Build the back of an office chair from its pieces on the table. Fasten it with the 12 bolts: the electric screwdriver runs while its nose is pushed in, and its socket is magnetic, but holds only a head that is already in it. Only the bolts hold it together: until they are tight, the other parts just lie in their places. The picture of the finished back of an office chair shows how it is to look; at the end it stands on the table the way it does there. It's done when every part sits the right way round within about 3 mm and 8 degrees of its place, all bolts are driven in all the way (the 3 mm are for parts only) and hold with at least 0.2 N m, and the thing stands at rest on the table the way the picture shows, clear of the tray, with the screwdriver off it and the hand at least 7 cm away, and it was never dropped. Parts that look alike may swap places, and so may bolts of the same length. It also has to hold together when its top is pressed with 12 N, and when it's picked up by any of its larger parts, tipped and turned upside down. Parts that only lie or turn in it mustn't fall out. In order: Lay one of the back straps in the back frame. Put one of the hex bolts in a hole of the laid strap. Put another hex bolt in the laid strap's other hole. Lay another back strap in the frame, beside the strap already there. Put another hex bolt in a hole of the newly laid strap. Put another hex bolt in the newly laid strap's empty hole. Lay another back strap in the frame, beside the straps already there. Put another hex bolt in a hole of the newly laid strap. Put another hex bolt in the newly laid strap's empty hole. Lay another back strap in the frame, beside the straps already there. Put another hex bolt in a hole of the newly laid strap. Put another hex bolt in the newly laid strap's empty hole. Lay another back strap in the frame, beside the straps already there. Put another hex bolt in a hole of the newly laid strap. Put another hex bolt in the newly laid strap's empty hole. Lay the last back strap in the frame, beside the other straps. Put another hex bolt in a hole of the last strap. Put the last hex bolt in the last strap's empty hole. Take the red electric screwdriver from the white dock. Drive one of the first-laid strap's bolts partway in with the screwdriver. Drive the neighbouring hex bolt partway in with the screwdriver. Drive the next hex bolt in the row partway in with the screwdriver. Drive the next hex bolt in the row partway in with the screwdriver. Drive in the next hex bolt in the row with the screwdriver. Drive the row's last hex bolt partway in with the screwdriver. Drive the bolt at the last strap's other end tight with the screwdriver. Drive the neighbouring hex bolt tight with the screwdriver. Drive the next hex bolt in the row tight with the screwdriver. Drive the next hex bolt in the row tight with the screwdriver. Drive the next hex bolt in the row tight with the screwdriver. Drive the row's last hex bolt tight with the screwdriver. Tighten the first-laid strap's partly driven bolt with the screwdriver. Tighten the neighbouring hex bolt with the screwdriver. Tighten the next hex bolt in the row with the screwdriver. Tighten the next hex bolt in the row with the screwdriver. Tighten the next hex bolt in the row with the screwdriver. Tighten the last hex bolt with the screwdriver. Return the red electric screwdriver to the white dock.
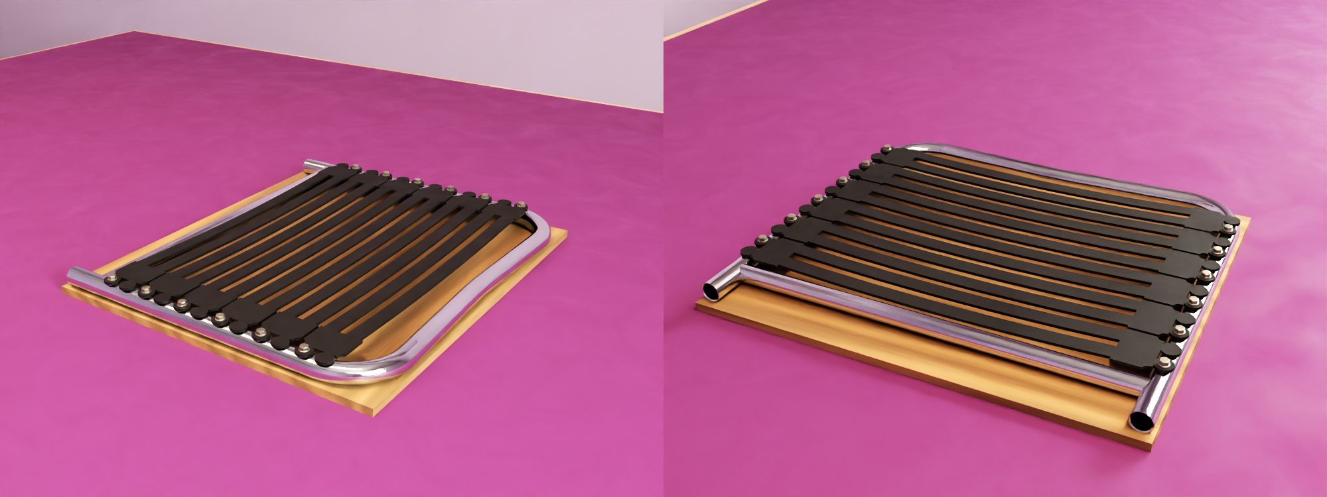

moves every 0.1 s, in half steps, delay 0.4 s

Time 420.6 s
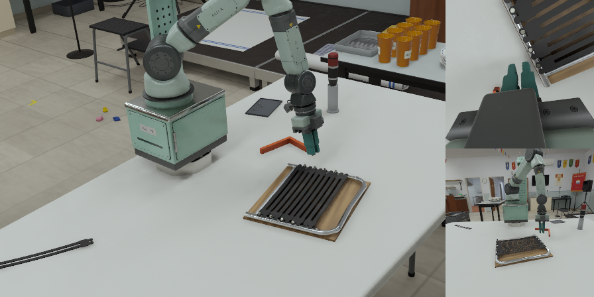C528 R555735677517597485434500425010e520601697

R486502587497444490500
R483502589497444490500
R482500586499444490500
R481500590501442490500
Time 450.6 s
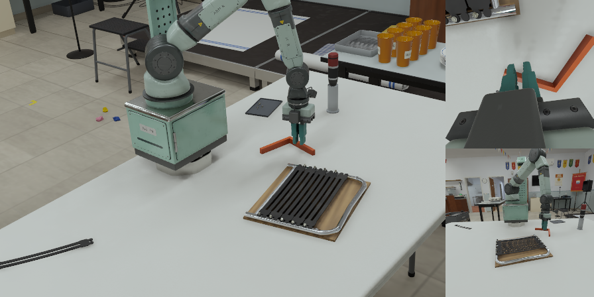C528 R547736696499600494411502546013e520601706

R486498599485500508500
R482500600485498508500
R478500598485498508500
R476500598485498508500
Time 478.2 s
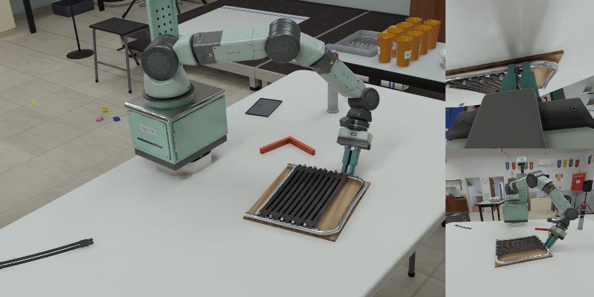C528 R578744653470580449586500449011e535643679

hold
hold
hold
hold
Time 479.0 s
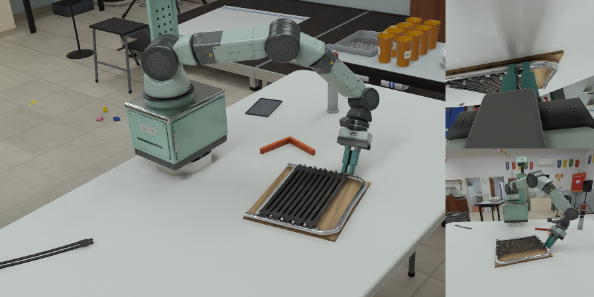C528 R578744653470580449586500449011e535643679

hold
hold
hold
hold
hold
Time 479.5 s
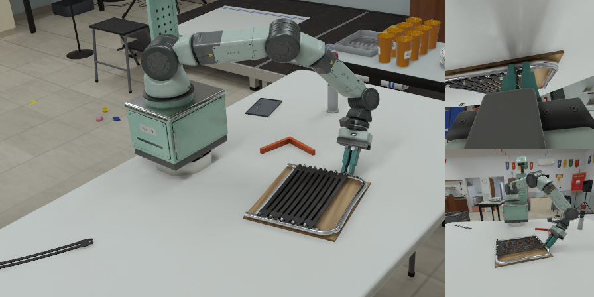C528 R578744653470580449586500449011e535643679

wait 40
R500496500
R500490500
R495482495
R485474490504502503500
R469470477508504503500
R452470465510506503500
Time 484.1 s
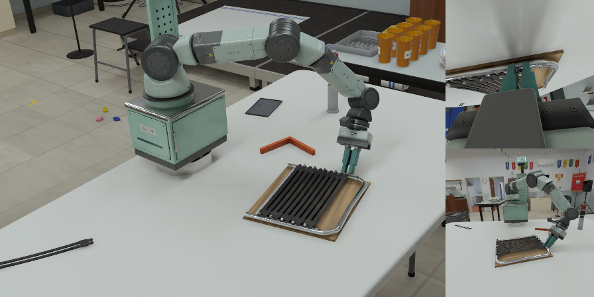C528 R578744653470580449586500449011e535643679

R434472454512508504500
R422476451515510506539
R413480445518512505500
R413484445518512505500
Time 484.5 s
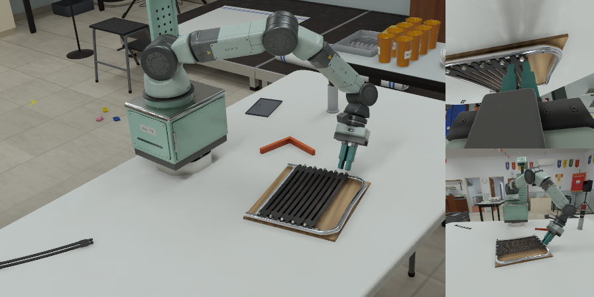C528 R572738649467582453585504447011e532633673

R409488445518512503500
R408490449518510503500
R408492451516510500500
R408494452516512498500
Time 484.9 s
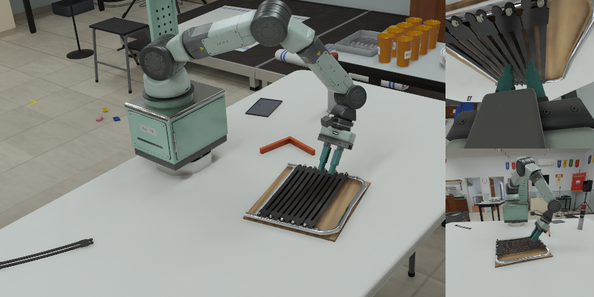C528 R557734639462585464581511443029e526624663

R409496455516512498500
R407498456514510498500
R407500460513510496500
R401500460513510494500
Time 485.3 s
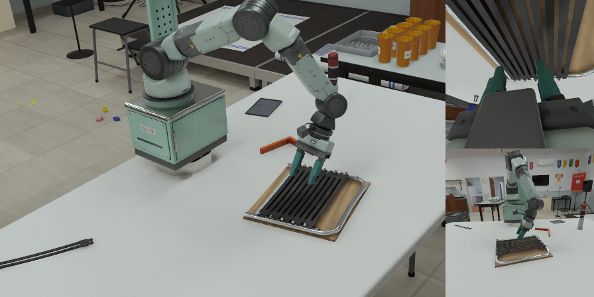C528 R535732627460589479576520438050e511614647

R402500462513510494500
R400500462511512493500
R402500462511512493500
R404502462509510493500
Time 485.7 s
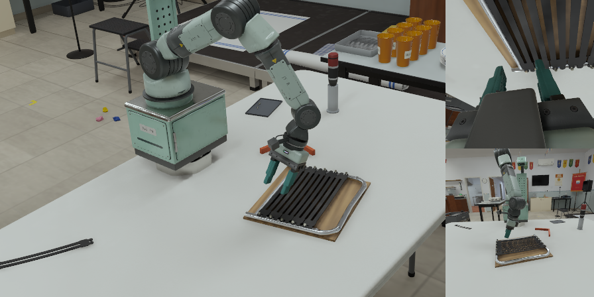C528 R518732619461591490572524435050e501610639

R402500464507510491500
R402498468507510491500
R403498472507510491500
R401498472505512491500
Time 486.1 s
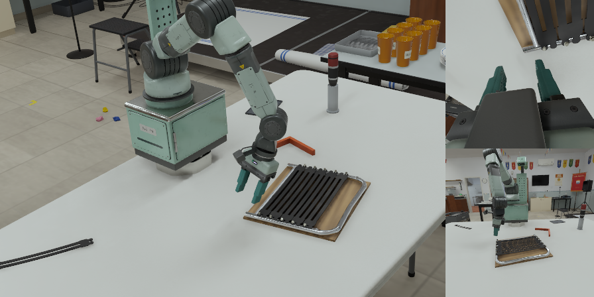C528 R498732611465594501568526432050e485605630

R401498474503512490500
R400500476503510490500
R398500479503510490500
R396500481501512490500
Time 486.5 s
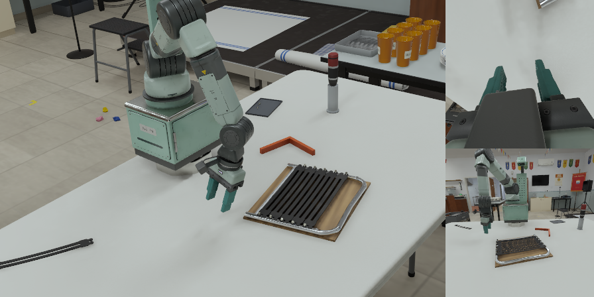C528 R474731604473596509564525427050e463602623

R396500481499512490500
R402500482499510490500
R402498482497512492500
R400498482497512492500
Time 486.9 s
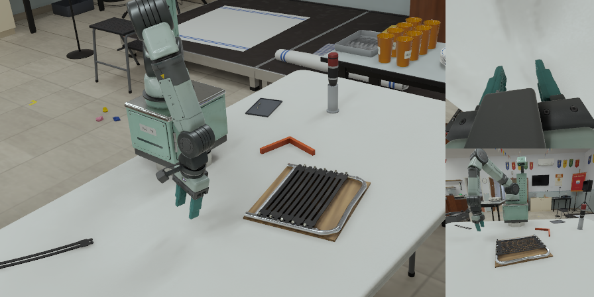C528 R455731599480597513560522423050e449601622

R397496483495512491500
R399494488495512493500
R397492487495512493500
R399494488495512493500
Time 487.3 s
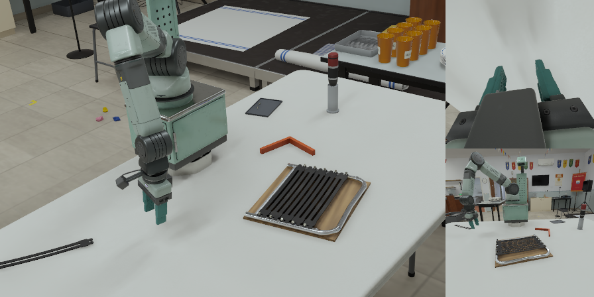C528 R431731595489599513554517418050e425602624

R394496489493514495500
R396494491492512497500
R392494493492514497500
R394496495492514497500
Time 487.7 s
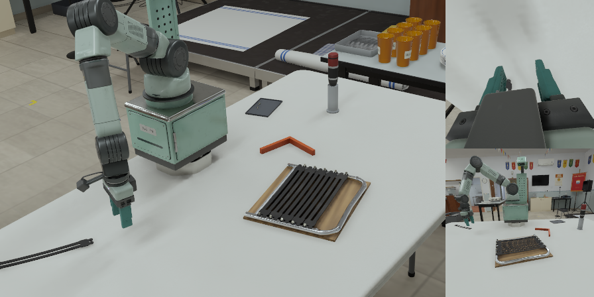C528 R412730593495599510548511413050e412602629

R404498496492512499500
R413498498492512499500
R437498499494508499500
R453496501496506501500
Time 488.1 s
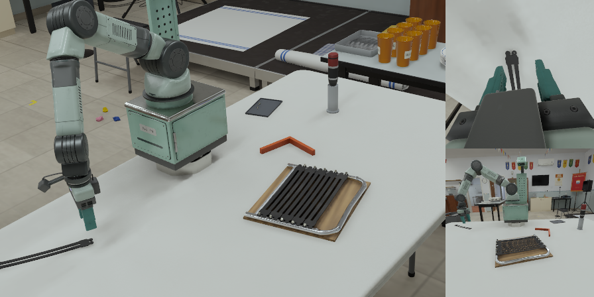C528 R390729591499600505540505408050e397605636

R476496499
hold
R498500500
hold
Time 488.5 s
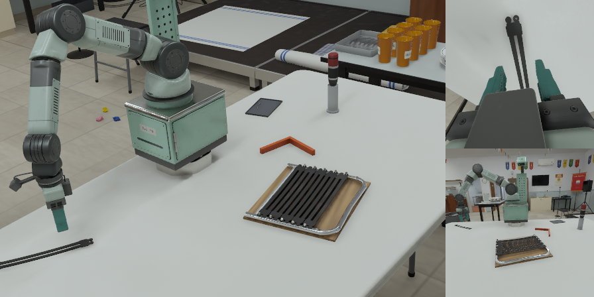C528 R373728591500600500533500405050e386609643

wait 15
R500502500500500500492
R494506499
R484512496
R471520492
R459526488500502500500
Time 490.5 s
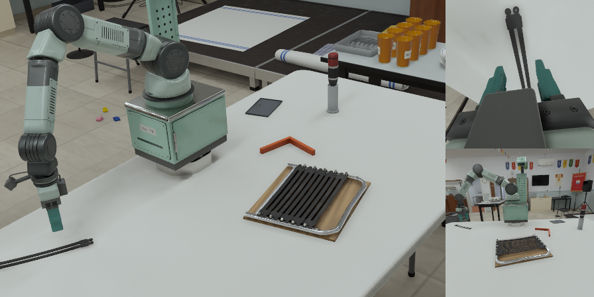C528 R371728590499600500532500405050e386609643

R452534485
R448538482
R454540485
R465538489
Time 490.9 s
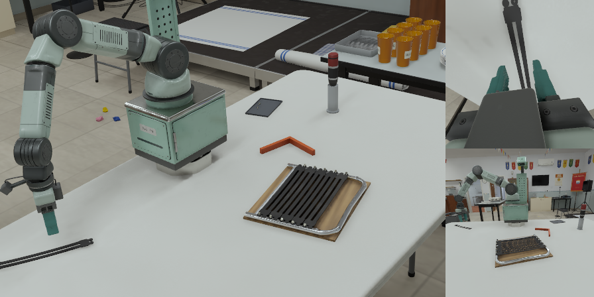C528 R366732589500600500532500405042e383614642

R479536495
R488534498
R494530497
R498524498
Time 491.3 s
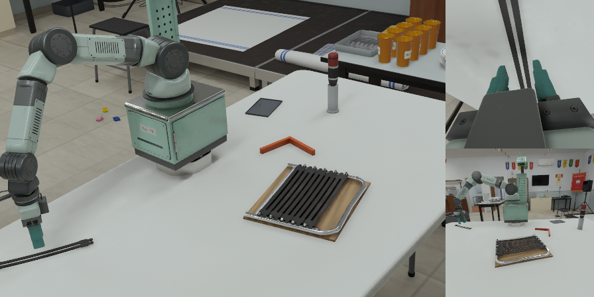C528 R356740586500600500531500405042e379626641

R500516500
R500512500
hold
hold
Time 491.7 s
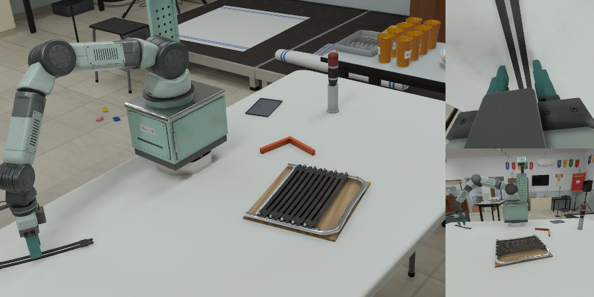C528 R355746585500600500531500405042e377631639

hold
hold
hold
hold
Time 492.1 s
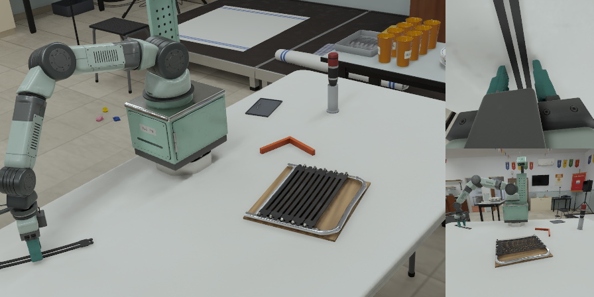C528 R354748585499600500531500405042e377632639

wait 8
R500504500
R500510500
R500512498
R500508498
hold
hold
hold
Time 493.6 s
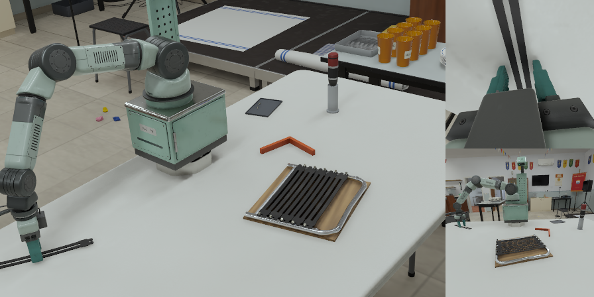C528 R355750585500600500531500405042e377634639

hold
R500502500500500500480
hold
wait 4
R500502500500500500493
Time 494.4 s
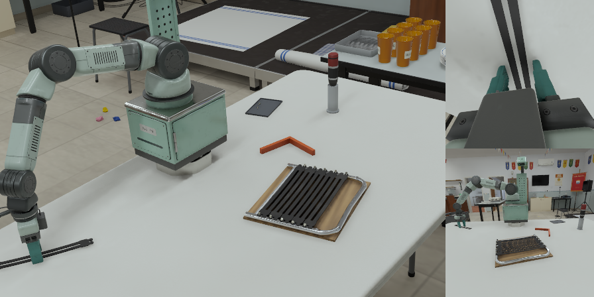C528 R355750585500600500532500405036e377634639

R500502500500500500504
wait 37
R500496500
R502488500
R508474497500504500500
R521466495500508500500
R538458491500514500500
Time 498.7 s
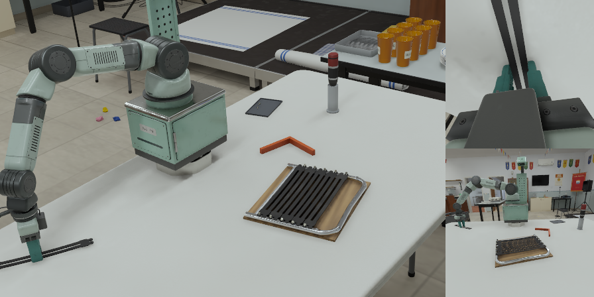C528 R355749585500600500532500405027e377634639

R554456490500520500500
R575456486500526500500
R589462486502530498500
R597470486502534498500
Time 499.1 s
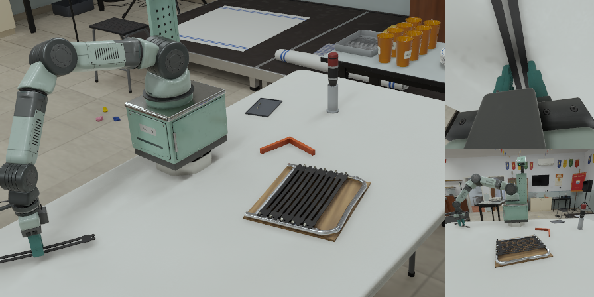C528 R358744584500600500528500404027e379629639

R597476488500534500500
R601482488500534500500
R598486490500534500500
R602490490500534500500
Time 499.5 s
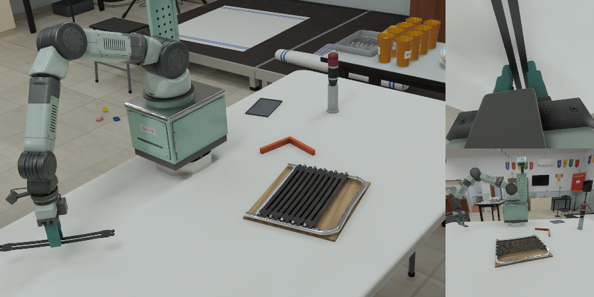C528 R376735581500600500505500400027e391616634

R602492490500534500500
R604496493500536498500
R604498495500534498500
R605498497500534500500
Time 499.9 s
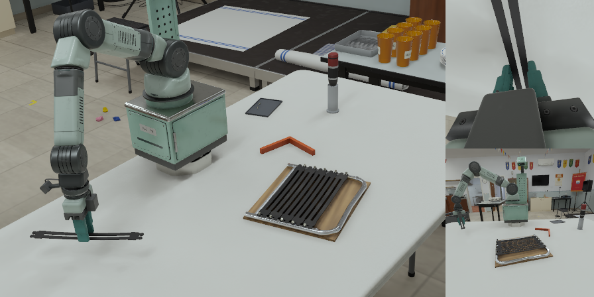C528 R398732579499600500479500402027e406608628

R605498497502534500500
R605498499500536500500
R603498503500534500500
R602498505500534500500
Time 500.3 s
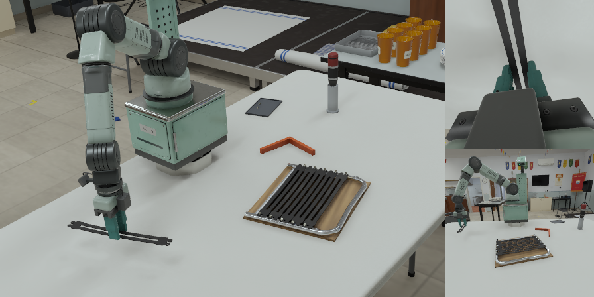C528 R420731578500600500456500410027e422604623

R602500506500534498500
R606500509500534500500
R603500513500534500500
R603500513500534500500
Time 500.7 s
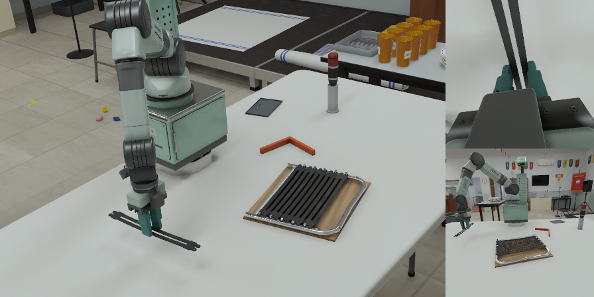C528 R439731578500600500437500423027e435603621

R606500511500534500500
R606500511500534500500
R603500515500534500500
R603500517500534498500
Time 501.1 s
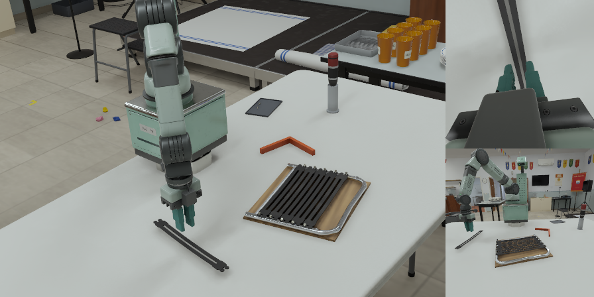C528 R461731580500600500419500441021e452602621

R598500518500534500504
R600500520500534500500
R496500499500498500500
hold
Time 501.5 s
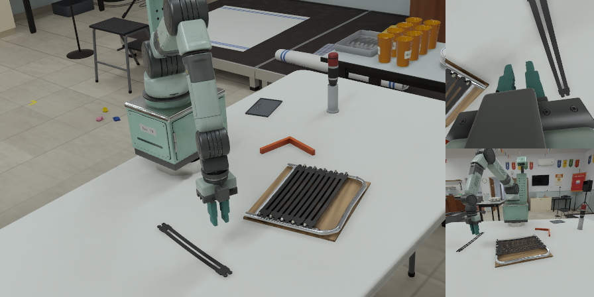C528 R483731583499600500407499463021e470603625

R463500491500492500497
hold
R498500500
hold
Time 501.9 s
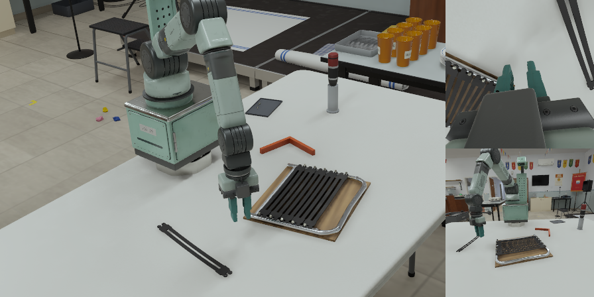C528 R490731584499600500404499472025e478604627

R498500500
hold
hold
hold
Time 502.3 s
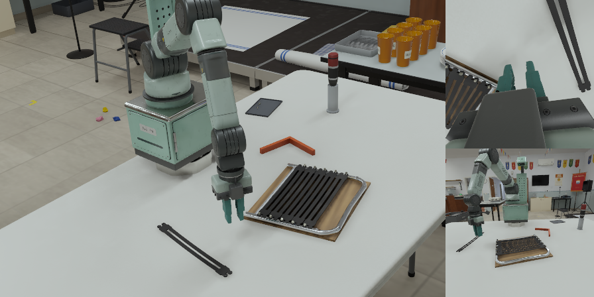C528 R490731584499600500404499472022e478604627

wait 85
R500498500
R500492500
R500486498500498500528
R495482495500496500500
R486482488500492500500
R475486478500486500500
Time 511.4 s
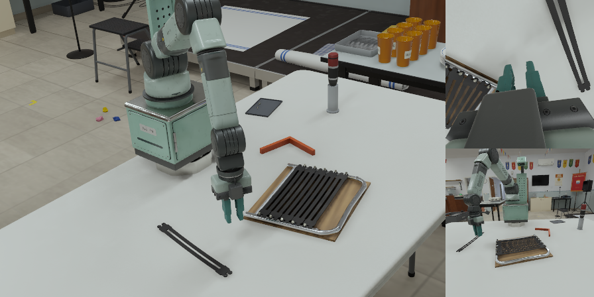C528 R490730584499600500404499472022e478604627

R465490465500478498500
R450500452500470498500
R441508445500466500500
R445512450500468500500
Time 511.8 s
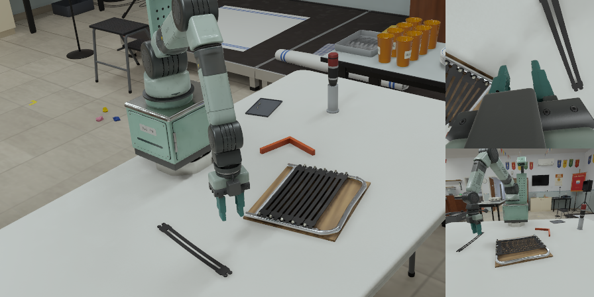C528 R487726582499600500406499466050e474601627

R456510457500474500500
R466508469500480500500
R479504481498488500500
R491502493
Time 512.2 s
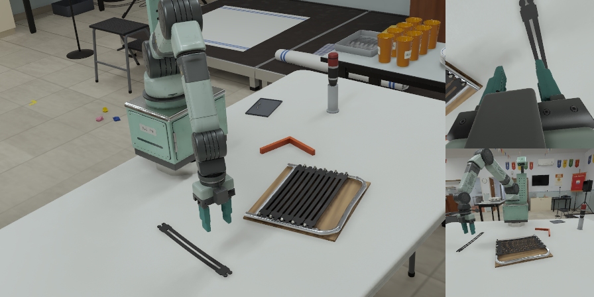C528 R476727571500600500416500446050e464605621

R498502498500498500500
hold
hold
hold
